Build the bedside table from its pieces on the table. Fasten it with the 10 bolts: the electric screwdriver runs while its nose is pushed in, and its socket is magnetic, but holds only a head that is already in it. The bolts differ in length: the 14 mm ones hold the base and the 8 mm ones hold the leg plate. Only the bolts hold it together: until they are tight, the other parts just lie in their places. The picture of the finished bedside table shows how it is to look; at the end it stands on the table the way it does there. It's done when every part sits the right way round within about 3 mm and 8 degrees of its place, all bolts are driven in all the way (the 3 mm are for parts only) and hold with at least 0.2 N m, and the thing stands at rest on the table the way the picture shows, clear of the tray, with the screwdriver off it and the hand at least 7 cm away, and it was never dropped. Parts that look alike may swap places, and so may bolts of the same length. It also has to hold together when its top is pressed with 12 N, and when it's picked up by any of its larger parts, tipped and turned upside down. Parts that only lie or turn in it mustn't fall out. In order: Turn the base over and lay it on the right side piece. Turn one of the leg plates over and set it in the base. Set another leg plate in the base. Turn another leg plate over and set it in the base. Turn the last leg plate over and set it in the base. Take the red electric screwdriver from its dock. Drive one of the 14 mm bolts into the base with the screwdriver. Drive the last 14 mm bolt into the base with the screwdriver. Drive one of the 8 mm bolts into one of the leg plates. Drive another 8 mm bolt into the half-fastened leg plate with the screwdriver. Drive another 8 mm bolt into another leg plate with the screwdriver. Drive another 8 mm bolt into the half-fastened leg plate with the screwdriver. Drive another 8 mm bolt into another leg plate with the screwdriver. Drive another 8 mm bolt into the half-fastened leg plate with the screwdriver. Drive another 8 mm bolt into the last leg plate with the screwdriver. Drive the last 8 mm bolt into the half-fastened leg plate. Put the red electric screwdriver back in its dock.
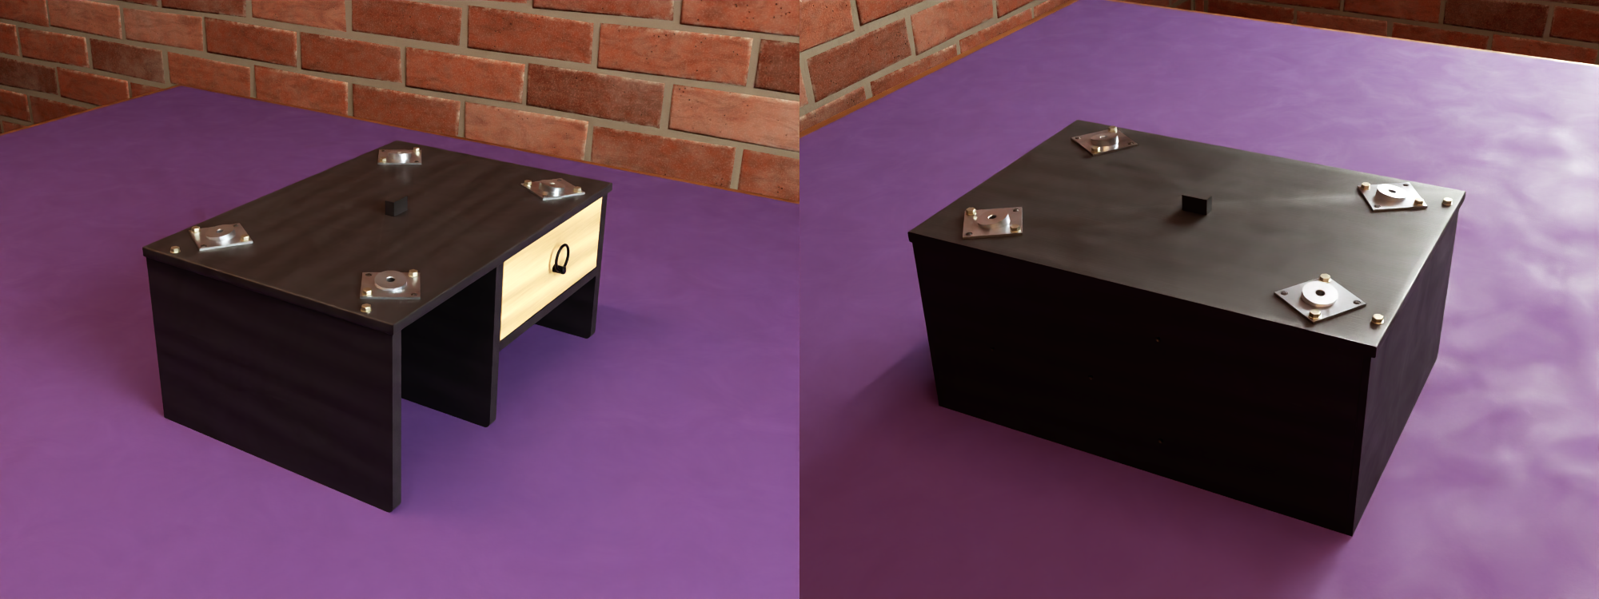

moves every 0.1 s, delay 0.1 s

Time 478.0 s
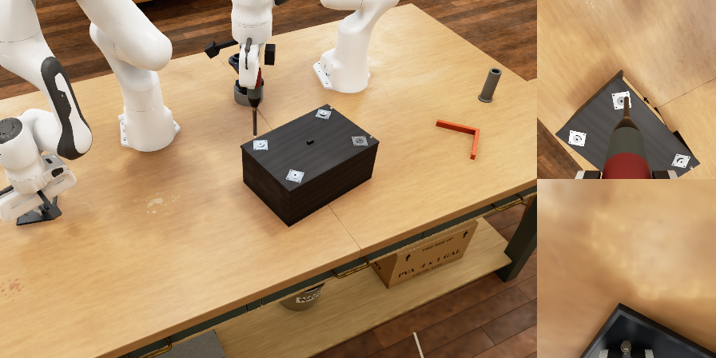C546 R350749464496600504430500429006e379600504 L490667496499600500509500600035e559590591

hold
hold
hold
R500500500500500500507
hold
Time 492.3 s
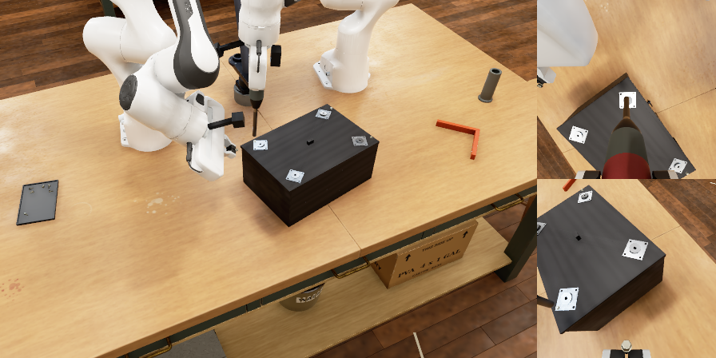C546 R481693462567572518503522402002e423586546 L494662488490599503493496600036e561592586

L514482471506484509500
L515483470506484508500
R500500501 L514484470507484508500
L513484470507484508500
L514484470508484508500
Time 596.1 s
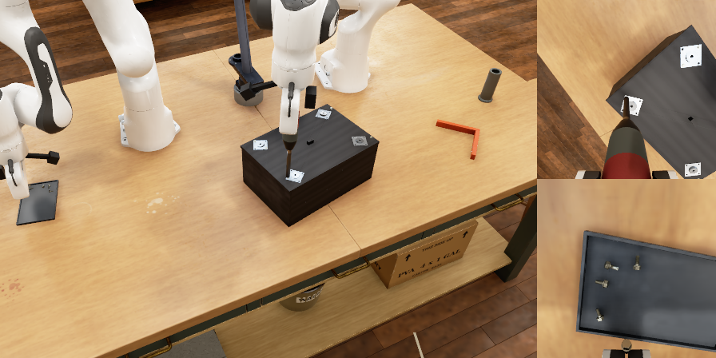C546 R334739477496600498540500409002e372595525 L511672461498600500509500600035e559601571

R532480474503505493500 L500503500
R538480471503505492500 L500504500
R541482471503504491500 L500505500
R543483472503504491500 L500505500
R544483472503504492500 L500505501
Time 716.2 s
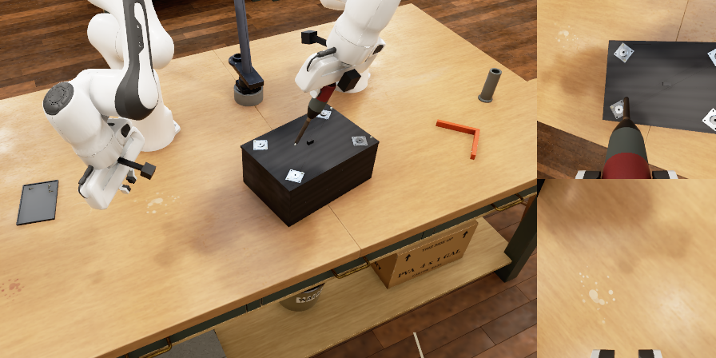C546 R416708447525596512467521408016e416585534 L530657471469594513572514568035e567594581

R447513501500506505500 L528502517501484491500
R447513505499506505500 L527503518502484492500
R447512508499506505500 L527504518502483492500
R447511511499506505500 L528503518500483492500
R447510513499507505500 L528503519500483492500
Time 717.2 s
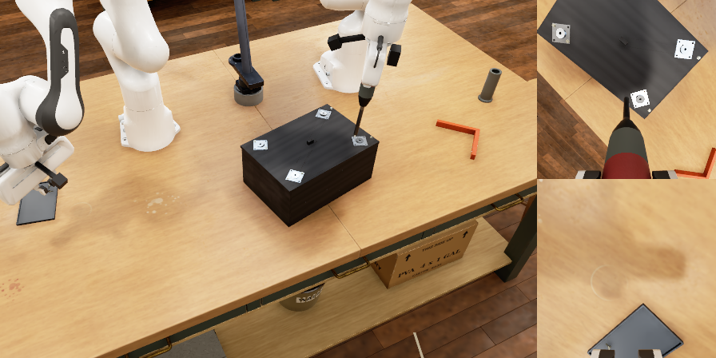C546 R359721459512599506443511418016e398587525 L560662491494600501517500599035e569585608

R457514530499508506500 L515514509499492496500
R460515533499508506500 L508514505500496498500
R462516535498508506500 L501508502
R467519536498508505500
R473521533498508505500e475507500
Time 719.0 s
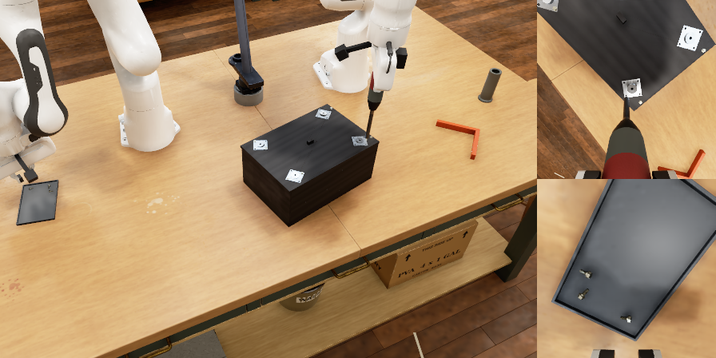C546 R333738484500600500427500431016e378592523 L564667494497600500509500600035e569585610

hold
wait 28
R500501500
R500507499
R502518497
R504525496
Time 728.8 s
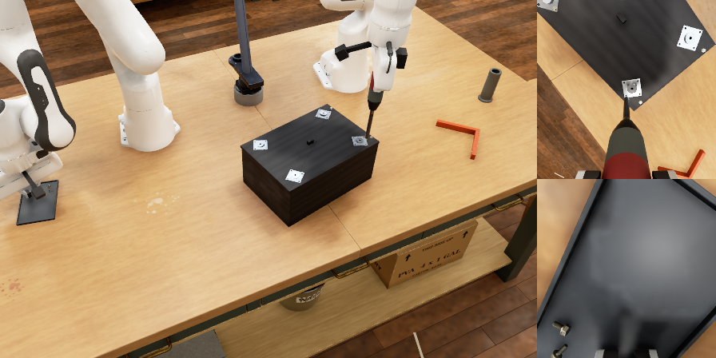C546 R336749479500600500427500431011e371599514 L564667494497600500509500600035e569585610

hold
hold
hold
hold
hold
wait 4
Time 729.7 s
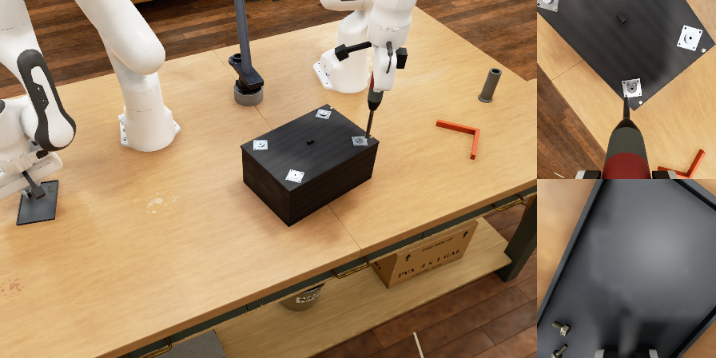C546 R336749479500600500427500431011e371599514 L564667494497600500509500600035e569585610

hold
R500500500500500500506
hold
hold
hold
hold
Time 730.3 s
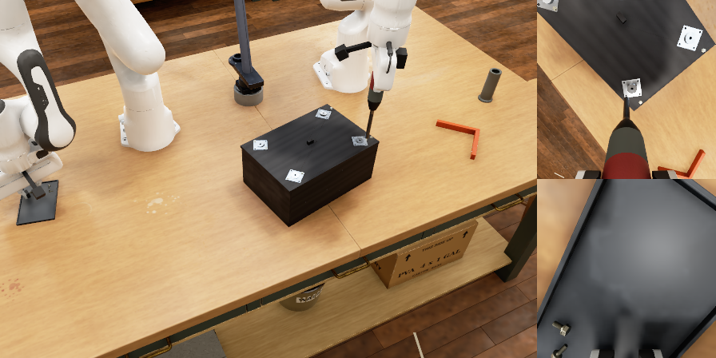C546 R336749479500600500427500431017e371599514 L564667494497600500509500600035e569585610

R500497500
R500493500500501500500
R500487500500505500500
R501484500500509500500
R501487500500513500500
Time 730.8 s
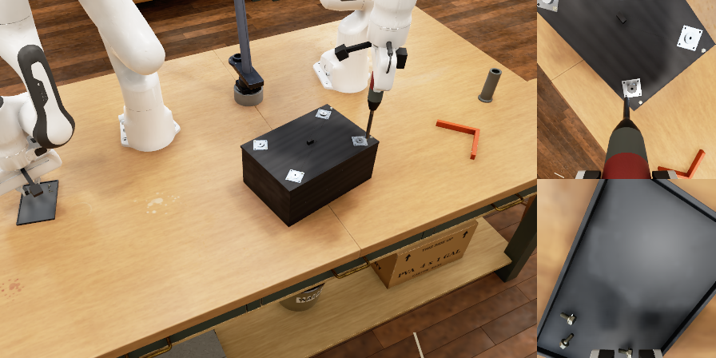C546 R336744479500600500423500436017e374596517 L564667494497600500509500600035e569585610

R500493500501516499493
R499498501501518499500
R498498501501519500500
R499498501501519500500
R500498501500518500500
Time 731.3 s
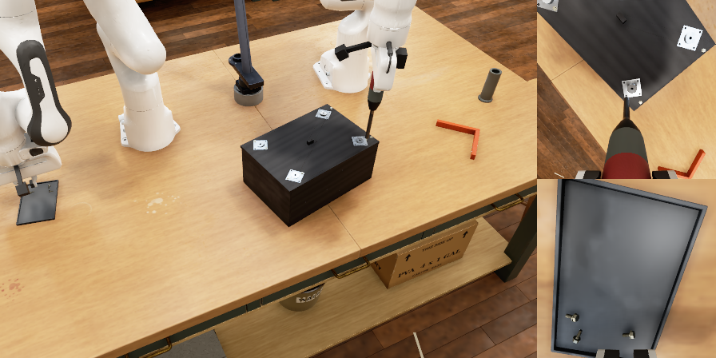C546 R336742480501600501408501461010e377595517 L564667494497600500509500600035e569585610

R500498501500518500500
R500497501501518500500
R500497501501518500503
R500498501501518500503
R501498501501518499496
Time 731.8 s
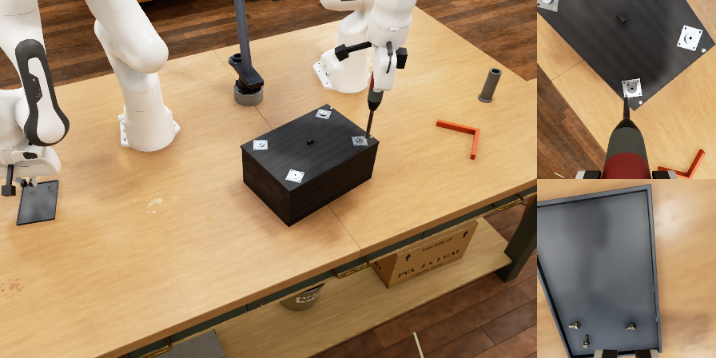C546 R336741480501600502400501494013e379594517 L564667494497600500509500600035e569585610

R500498502501519499500
R501497502501518500500
R501498502501518500500
R501497502501518500500
R501498502501518500500
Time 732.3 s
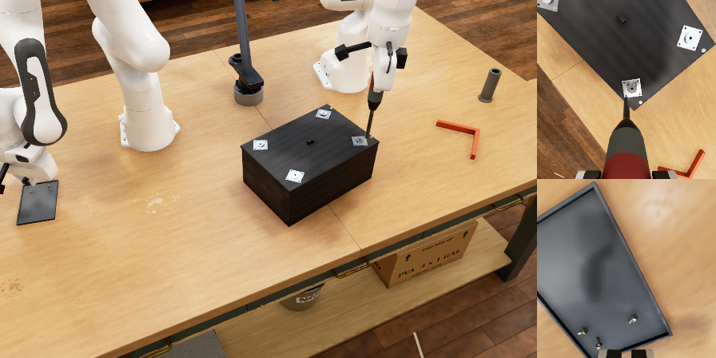C546 R336740481503600502404502528007e381593516 L564667494497600500509500600035e569585610

R502498502501518500500
R502499502501519500500
R502498502501518500500
R502498502501517500500
R501498502501516500500
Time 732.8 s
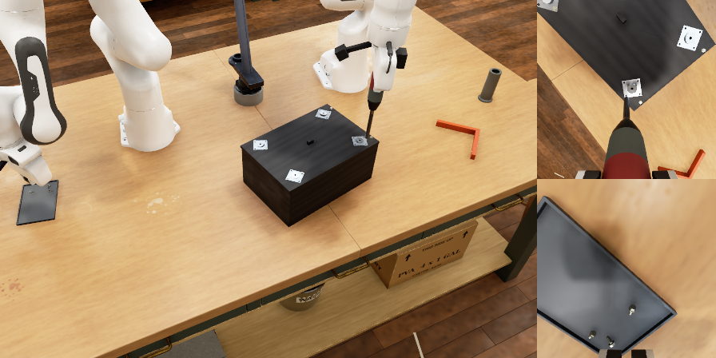C546 R337739482504600503419501558007e383592517 L564667494497600500509500600035e569585610

R502498502501514500500
R502499502501510500500
R501499501501506500500
hold
hold
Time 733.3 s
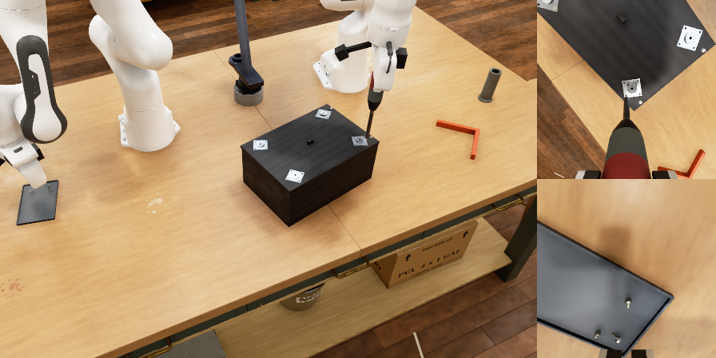C546 R338738483504600504432500573007e385592517 L564667494497600500509500600035e569585610

hold
hold
hold
hold
hold
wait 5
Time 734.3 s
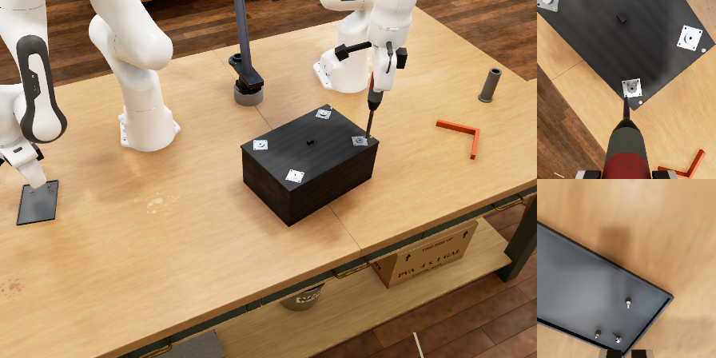C546 R338738483504600504432500573007e385592517 L564667494497600500509500600035e569585610

hold
hold
hold
hold
hold
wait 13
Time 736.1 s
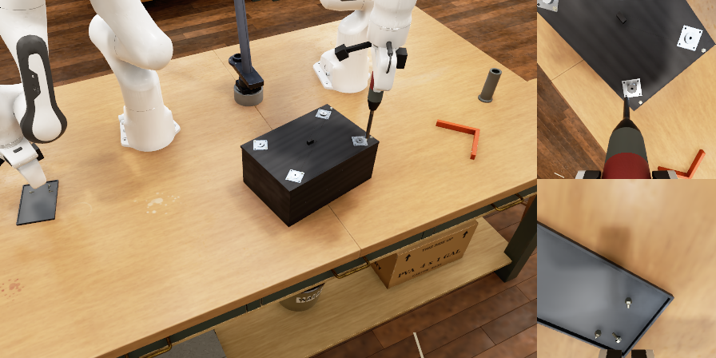C546 R338738483504600504432500573007e385592517 L564667494497600500509500600035e569585610

hold
hold
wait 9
R500501500
R499505500
R498515499500499500500
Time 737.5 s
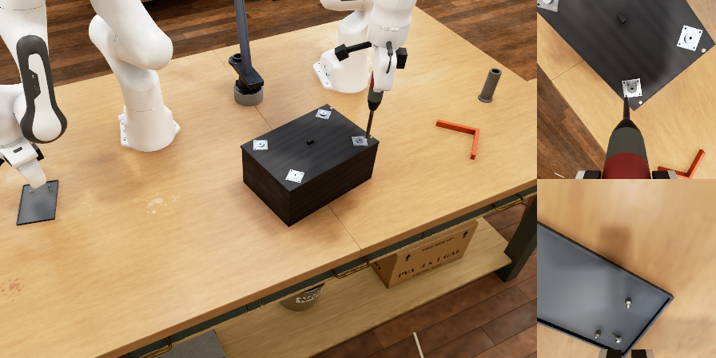C546 R338738483504600504432500573007e384592516 L564667494497600500509500600035e569585610

R497523499
R498523499500498500500
R498514500
hold
hold
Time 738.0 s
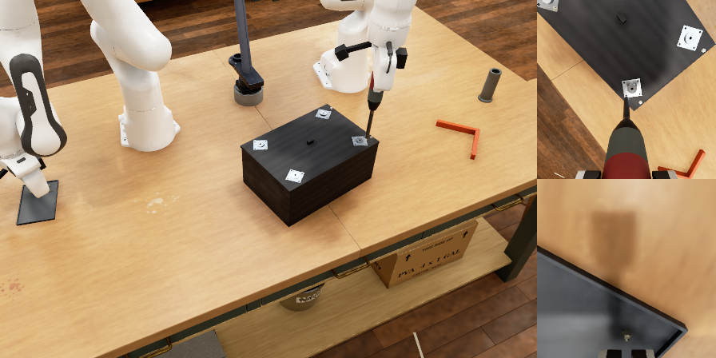C546 R337747483504600504430500571007e378597509 L564667494497600500509500600035e569585610

hold
hold
hold
hold
hold
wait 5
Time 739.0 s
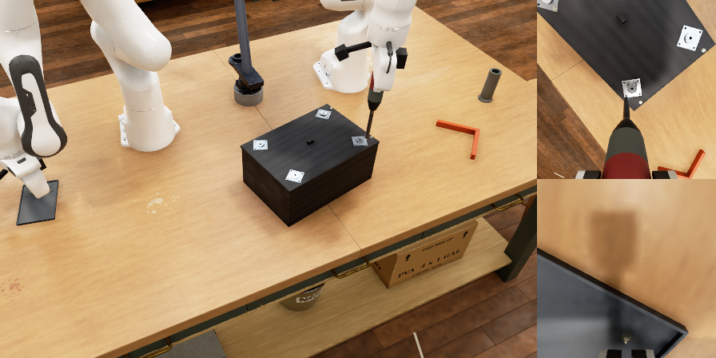C546 R337747483504600504430500571007e378597509 L564667494497600500509500600035e569585610

hold
hold
hold
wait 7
R500501500
R500502500
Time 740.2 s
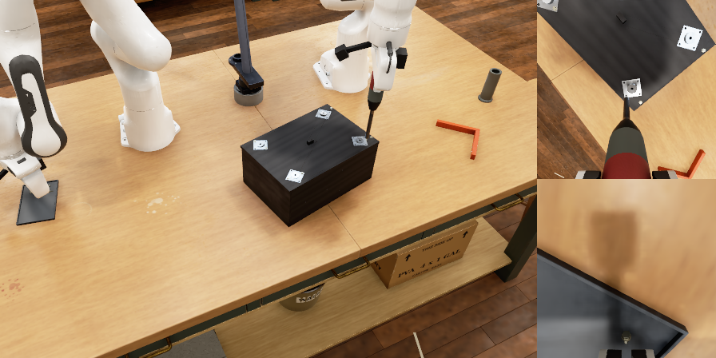C546 R337747483504600504430500571007e378597509 L564667494497600500509500600035e569585610

R500503500
R500503500
R500503500
R500503500
hold
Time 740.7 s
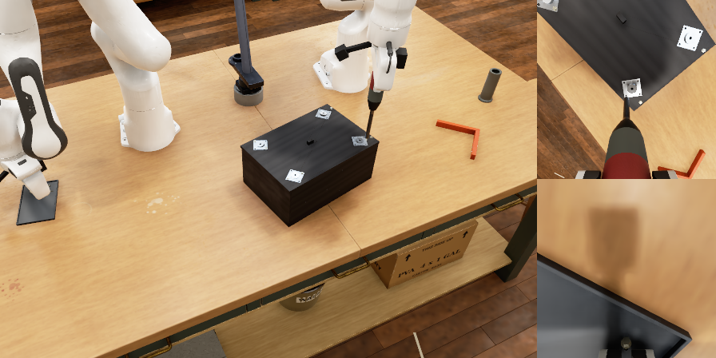C546 R337748483504600504430500572007e377598508 L564667494497600500509500600035e569585610

R500502500
R500501499
hold
R500500499500500500497
R500500500
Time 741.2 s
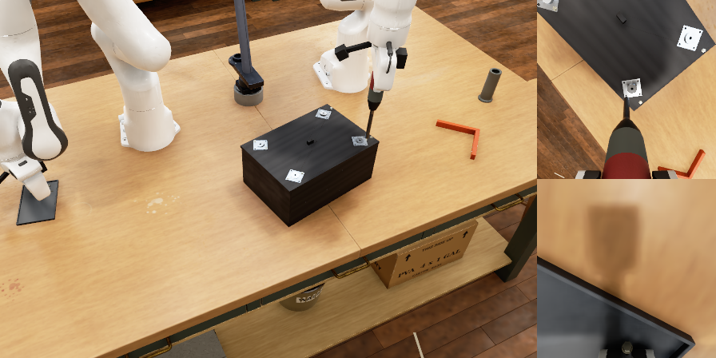C546 R337749482504600504430500572007e376599508 L564667494497600500509500600035e569585610

hold
hold
hold
hold
hold
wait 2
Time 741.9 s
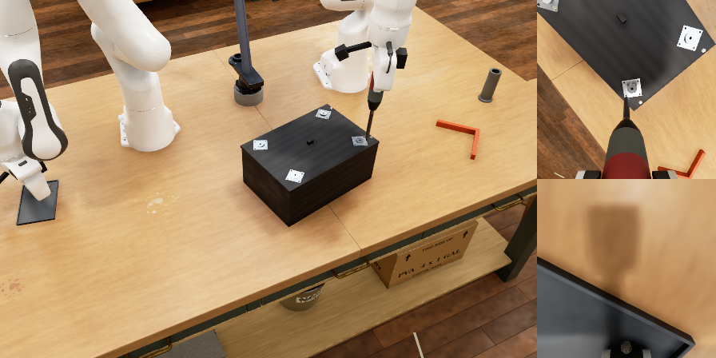C546 R337749483504600504430500572002e376599508 L564667494497600500509500600035e569585610

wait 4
R500499500500500500497
R500496500
R500491500
R500485501500500500504
R500483501
R500486500
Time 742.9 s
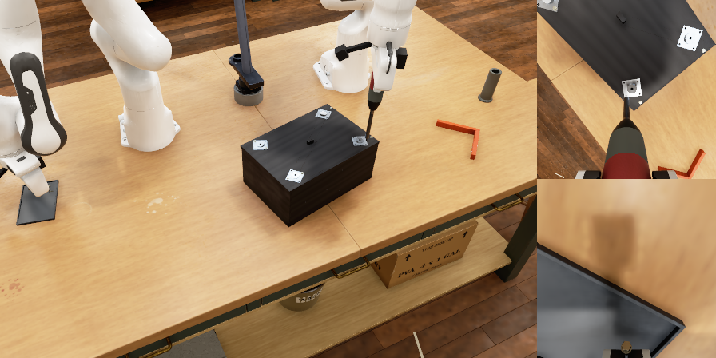C546 R337744483504600504430500572002e379597510 L564667494497600500509500600035e569585610

R501492500
hold
hold
hold
hold
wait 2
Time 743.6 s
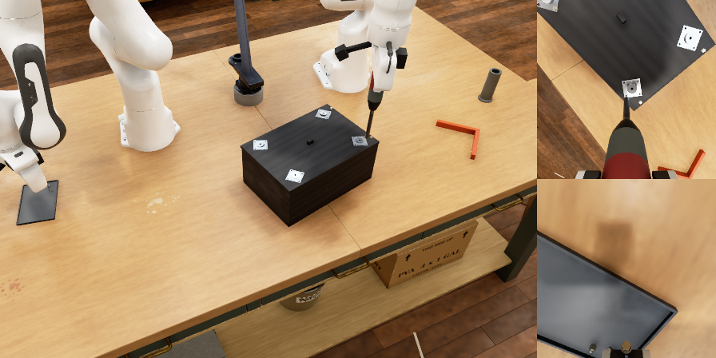C546 R337741483504600504430500572002e382594513 L564667494497600500509500600035e569585610

hold
hold
hold
hold
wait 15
L500502499
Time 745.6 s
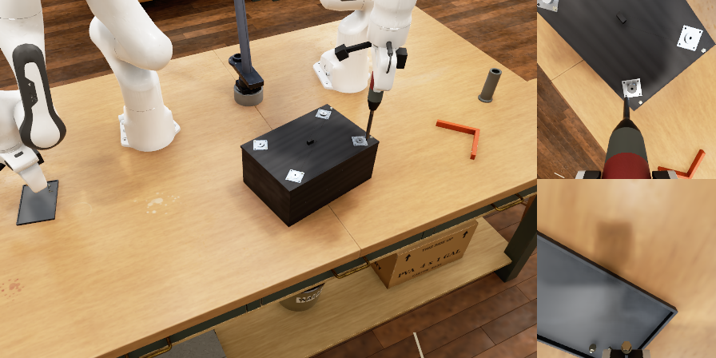C546 R337741483504600504430500572002e382594513 L564667494497600500509500600035e569585610

L500508499
L500512500
L500509501
hold
hold
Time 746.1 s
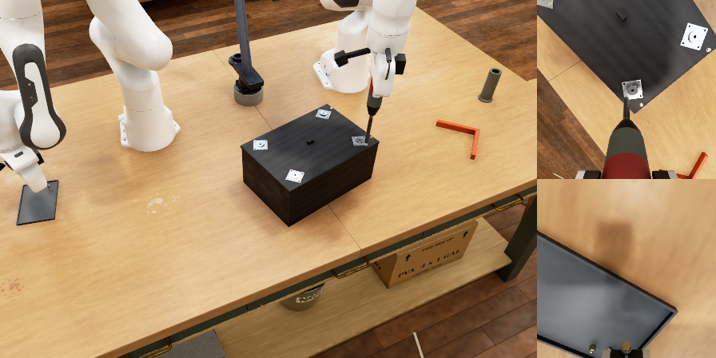C546 R337741483504600504430500572002e382594513 L564671493497600500509500600035e569585608

hold
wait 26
R500498500
R500496500
R502492496500498499500
R507488489500493498500
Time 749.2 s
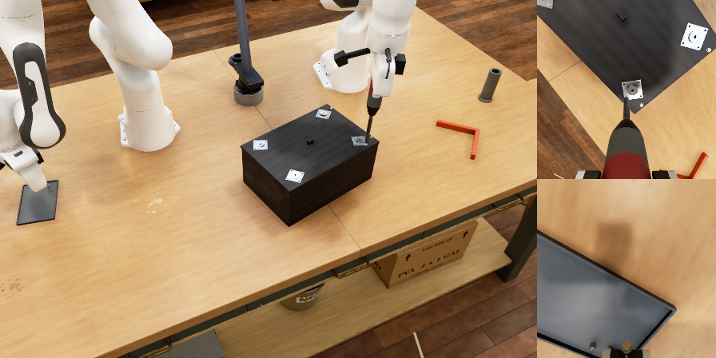C546 R337741483504600504430500572002e383594514 L564671493497600500509500600035e569585608

R512484481499488496500
R516484476499485495500
R519485473500483494500
R523487472500482493500
R526487472499483493500 L500500500
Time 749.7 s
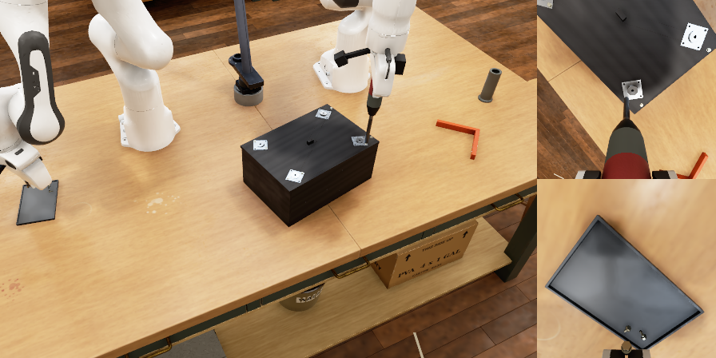C546 R345733472511599505415507552002e389590518 L564671493497600500509500600035e569585608

R529486473498483493500 L500502499
R532486474498483493500 L500504499
R535486476498482493500 L500503500
R538486477498483493500 L500504500
R541485478497483493500 L500504501
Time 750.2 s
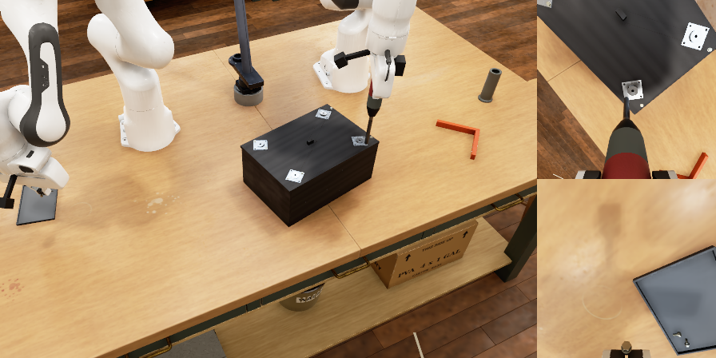C546 R361726458521598507404519522002e395589520 L564672493498600500509500600035e569585608

R543486480497483492500 L500505500
R545487483496483492500
R547488486496483492500 L500504500
R550486487496483493500
R551485489496484493500 L500504501
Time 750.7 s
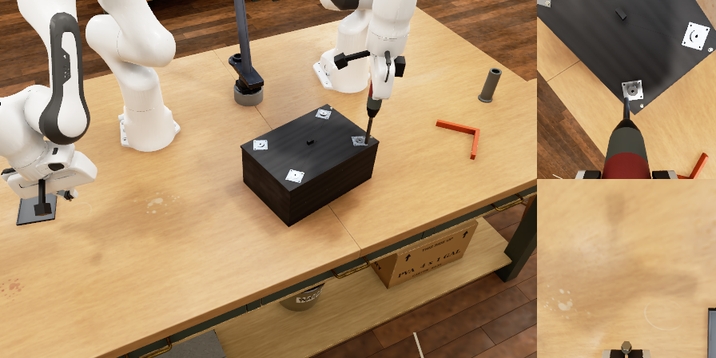C546 R382720450530595509405531494002e400587522 L564673493498600500509500600035e569585607

R551485492495484492500
R550486495495484492500
R550487497494484492500
R549486500494484492500 L500504500
R547485503494484492500
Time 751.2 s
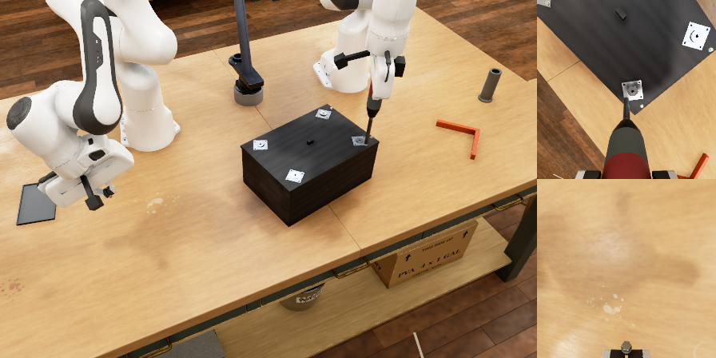C546 R411711446540591512418541460002e408586528 L564673493498600500509500600035e569585608

R547484505494484492500
R546485507493484491500
R544486508493485491500 L500504501
R541487510493485491500
R538486511492485492500 L500504500
